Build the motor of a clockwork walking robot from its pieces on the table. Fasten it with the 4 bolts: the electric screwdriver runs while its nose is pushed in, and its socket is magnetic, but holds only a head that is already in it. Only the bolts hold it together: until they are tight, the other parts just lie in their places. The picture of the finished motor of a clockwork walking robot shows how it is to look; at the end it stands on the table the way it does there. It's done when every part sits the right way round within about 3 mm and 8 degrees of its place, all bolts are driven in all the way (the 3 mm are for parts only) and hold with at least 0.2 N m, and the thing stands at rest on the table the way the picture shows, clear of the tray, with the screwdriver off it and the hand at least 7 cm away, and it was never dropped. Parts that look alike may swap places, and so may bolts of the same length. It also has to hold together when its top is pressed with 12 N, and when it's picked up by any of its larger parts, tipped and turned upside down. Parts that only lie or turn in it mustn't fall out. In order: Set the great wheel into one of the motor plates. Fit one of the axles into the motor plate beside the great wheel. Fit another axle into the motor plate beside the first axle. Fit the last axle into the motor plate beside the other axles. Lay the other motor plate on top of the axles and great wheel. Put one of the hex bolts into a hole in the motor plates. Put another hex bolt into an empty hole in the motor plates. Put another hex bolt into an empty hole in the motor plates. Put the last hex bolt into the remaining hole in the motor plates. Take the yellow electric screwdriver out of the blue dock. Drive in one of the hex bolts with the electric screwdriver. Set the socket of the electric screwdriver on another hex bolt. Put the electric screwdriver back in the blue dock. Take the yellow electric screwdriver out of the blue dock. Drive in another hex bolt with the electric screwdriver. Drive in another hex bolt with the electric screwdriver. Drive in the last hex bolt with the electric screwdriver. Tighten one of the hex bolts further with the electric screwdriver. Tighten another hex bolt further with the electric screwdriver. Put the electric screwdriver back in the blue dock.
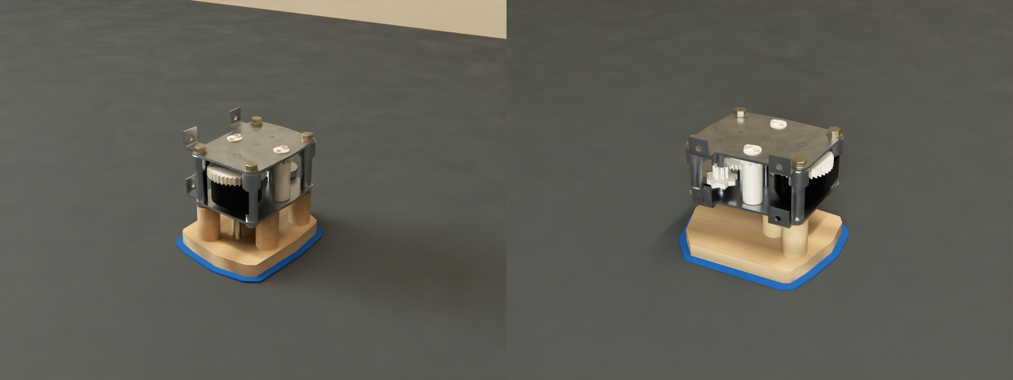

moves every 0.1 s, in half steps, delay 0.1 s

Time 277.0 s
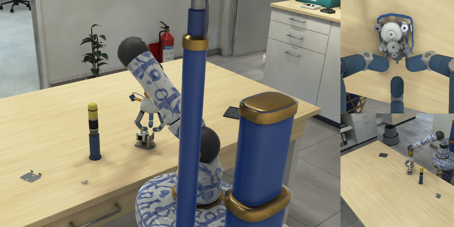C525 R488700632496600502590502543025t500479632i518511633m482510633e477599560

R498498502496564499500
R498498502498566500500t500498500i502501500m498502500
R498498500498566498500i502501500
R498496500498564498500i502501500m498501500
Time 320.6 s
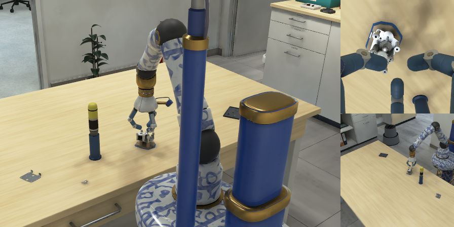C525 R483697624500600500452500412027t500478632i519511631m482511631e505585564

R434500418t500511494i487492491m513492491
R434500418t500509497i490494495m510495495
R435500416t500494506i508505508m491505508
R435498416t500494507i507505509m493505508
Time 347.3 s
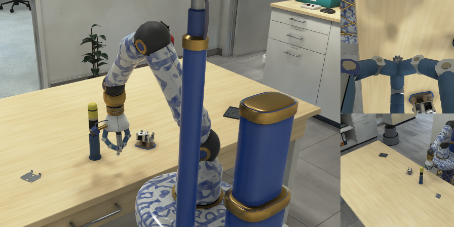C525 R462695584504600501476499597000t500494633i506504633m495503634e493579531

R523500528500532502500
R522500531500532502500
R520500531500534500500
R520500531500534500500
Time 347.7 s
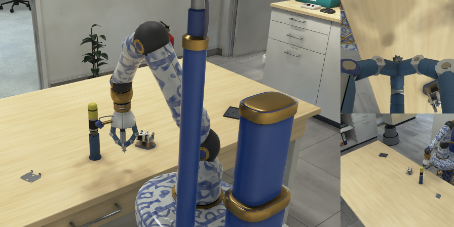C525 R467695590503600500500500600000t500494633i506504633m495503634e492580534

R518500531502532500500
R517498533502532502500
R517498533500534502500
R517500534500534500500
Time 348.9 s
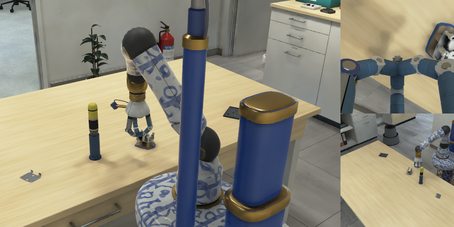C525 R478695611501600498569501572000t500494633i506504633m495503634e483587545

R515498536500532500500
R513500534500532500500
R515500536502532500500
R515500536500534502500
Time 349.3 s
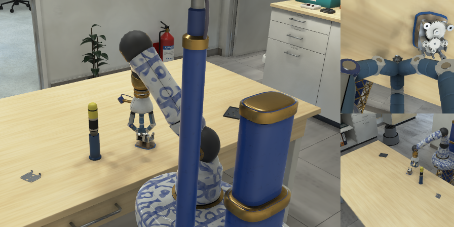C525 R481695619500600497584501554000t500494633i506504633m495503634e480591550

R515500536500534502500m510495491
R513500534500532500500
R513500534500532500500
R515500534500532500500e488526528
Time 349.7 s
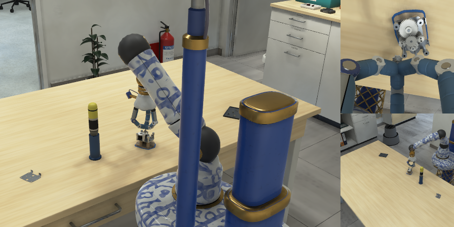C525 R484695627499600497595502531000t500494633i506504633m495503634e479595556

R515500534500532500500
R512500531500528500500
R510504527500524500500
R508506520500520500500
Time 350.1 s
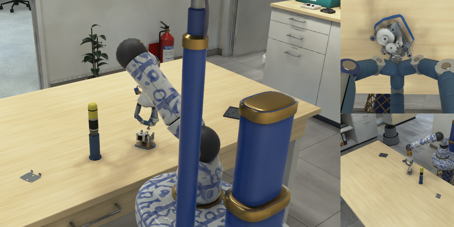C525 R487695634499600496600502508000t500494633i506504633m495503634e477600562

R505508513500514500500
R503512507t500506496
R500512502500502500500
hold
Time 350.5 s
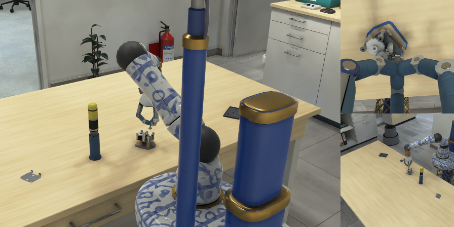C525 R488697637498600496600501497000t500494633i506504633m495503634e476603565

hold
Ri490495492
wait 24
R502500500t499506496
R502502500501498496500t499506496
R500508500500498492500t499506496
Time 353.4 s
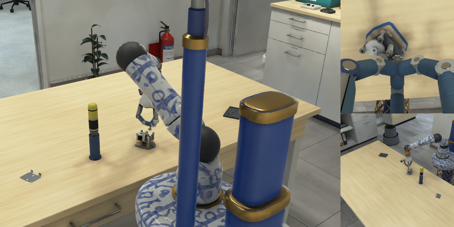C525 R488698637499600496600501497000t500494633i506504633m495503634e476604566

R500512500500498492500t499506496
R500516498501498494500t499506496
R500518498t499506496
R500518498t499506496
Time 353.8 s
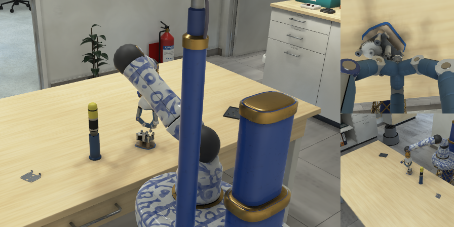C525 R489700637504600497600496499000t500494633i506504633m495503634e474606565

R501512496t499506496
R501506496t499506496
Rt499506496
Rt499506496
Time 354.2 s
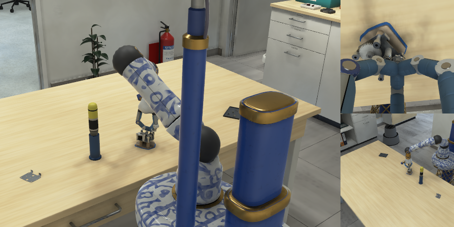C525 R489703636504600497600496499000t500494633i506504633m495503634e473607566

Rt499506496
Rt499506496
Rt499506496
Rt499506496
Rt499506496
Rt499506496
Rt499506496
Rt499506496
Rt499506496
Rt499506496
Rt499506496
Rt499506496
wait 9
Ri491495493
hold
R500500500
R500502500500498500500
R500504500t499505497
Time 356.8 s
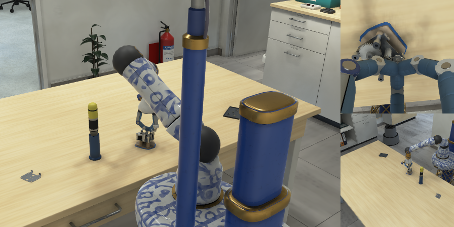C525 R489703636504600497600496499000t500494633i506504633m495503634e473607566

R500504498t499505497
R498502498498500498500t499506497
R498502498
R500502498500496500500t499505496
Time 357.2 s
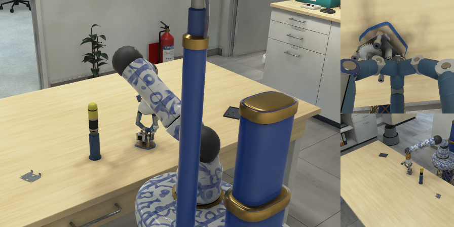C525 R488704636505600496600495500000t500494633i506504633m495503634e473607566

R500500498500492500500t499505496
R499500496500488500500t499505496
R499500494500486500500t499505496
R501500494500486500500t499505496
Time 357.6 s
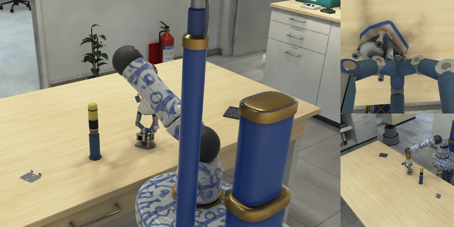C525 R488704635505600497600495506000t500494633i506504633m495503634e473607565

R500500498500490500500t499505496
Rt499505497
Rt499505497
Rt499505497
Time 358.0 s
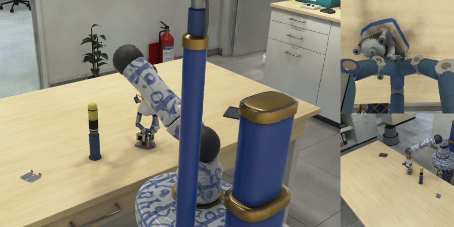C525 R488704635505600497599495512000t500494633i506504633m495503634e474606565

Rt499505496
Rt499505496
Rt499505496
Rt499505497
Rt499505497
Rt499505497
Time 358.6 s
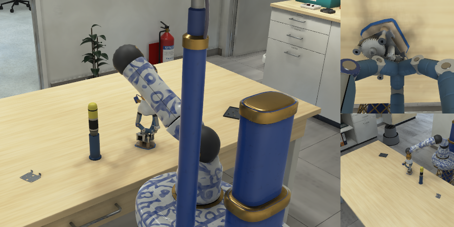C525 R488704635505600497599495512000t500494633i506504633m494503634e474606565

Rt499505496
Rt499505496
Rt499505496
Rt499505497
Rt499505497
Rt499505497
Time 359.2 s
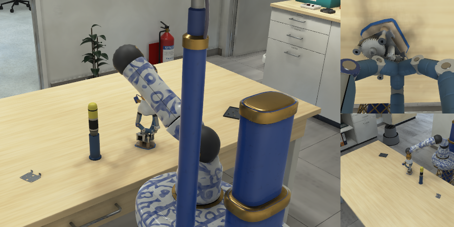C525 R488704635505600497599495512000t500494633i506504633m494503634e474606565

Rt499505496
Rt499505496
Rt499505496
Rt499505497
Rt499506497
Rt499506497
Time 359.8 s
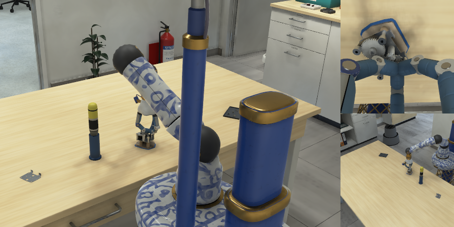C525 R488704635505600497599495512000t500494633i506504633m494503634e474606565

Rt499505496
Rt499505496m511495490
Rt499505496
Rt499505496
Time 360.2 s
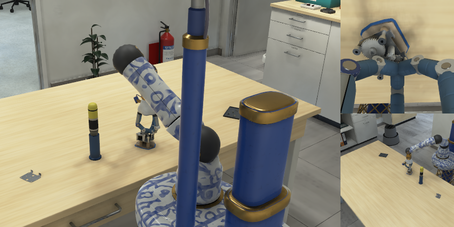C525 R488704635505600497599495512000t500494633i506504633m495503634e474606565

Rt499505496
R500500498500496498500t499505496
R500500498503494495500t499505496
R500500498504490493500t499505496
R499500496504488491500t499505497
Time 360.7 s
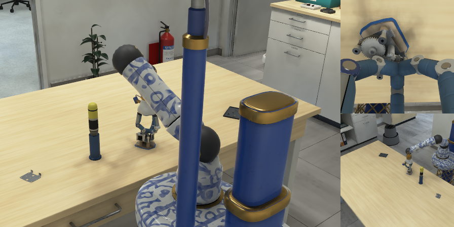C525 R489704635507600498599493514000t500494633i506504633m495503634e473606564

R499500496502490490500t499505497
R498500498502492492500t499505497
Rt499505496
R500500500500500498500t499505496
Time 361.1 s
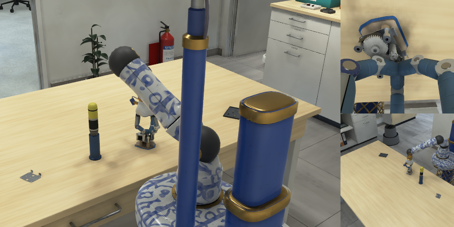C525 R488705634513599501597487521000t500494633i506504633m495503634e471606561

Rt499505496
Rt499505497
Rt499505497
Rt499505497
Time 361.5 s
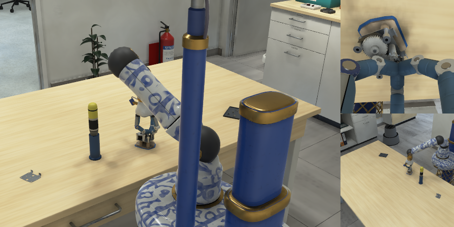C525 R488705634514599501597486521000t500494633i506504633m495503634e470607561

Rt499505496
Rt499505496
Rt499505496
Rt499505497
Rt499505497
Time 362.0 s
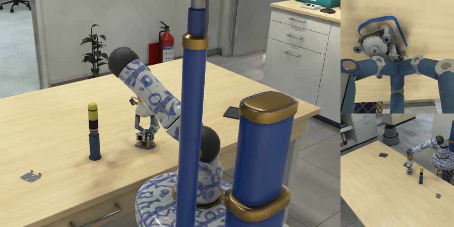C525 R488705634514599501597486521000t500494633i506504633m495503634e470607561

Rt499505497
Rt499505496
Rt499505496
Rt499505496
Rt499505497
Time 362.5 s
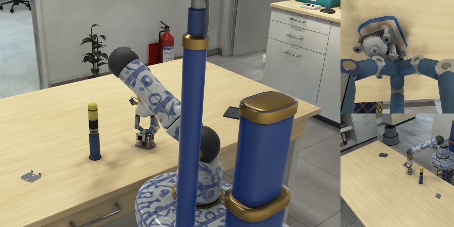C525 R488705634514599501597486521000t500494633i506504633m495503634e470607561

Rt499505497
Rt499505497
Rt499505496
Rt499505496
Rt499505496
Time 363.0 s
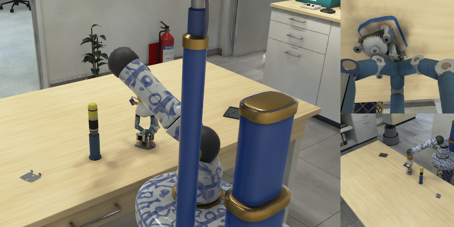C525 R488705634514599501597486521000t500494633i506504633m495503634e470607561

Rt499505497
Rt499505497
Rt499505497
Rt499505496
Rt499505496
Rt499505496
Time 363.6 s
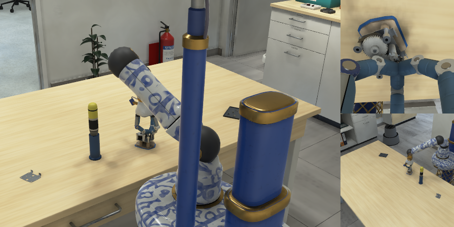C525 R488705634514599501597486521000t500494633i506504633m495503634e470607561

R500500500498500500500t499505497
R502500500496500501500t499505497
R502500500493500503500t499505497
R502498500494500507500t499505496
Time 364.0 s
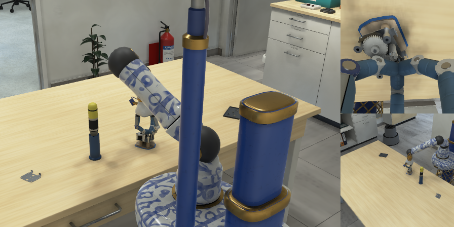C525 R488705634514599500597486522000t500494633i506504633m495503634e471607562

R500500500494500507500t499505496
R500502500t499505496
Rt499505497
Rt499505497
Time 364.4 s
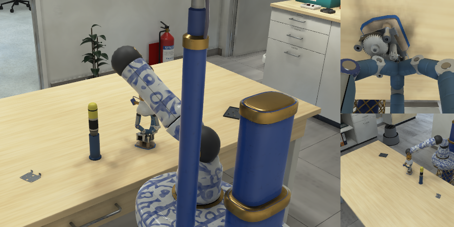C525 R488705634510599496597491522000t500494633i506504633m495503634e473607564

Rt499505497
R500502500t499505497
Rt499505497
Rt499505497
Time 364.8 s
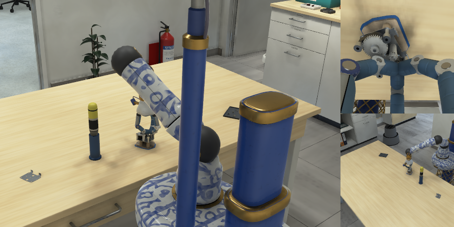C525 R488705634510599496597491522000t500494633i506504633m495503634e473607564

Rt499505497
Rt499505497
Rt499505497
Rt499505497
Rt499505497
Rt499505497
Rt499505497
Rt499505497
Rt499505497
Rt499505497
Rt499505497
Rt499505497
Rt499505497
Rt499505497
R500500500502502500500t499505497
R500502498506508499500t499505497
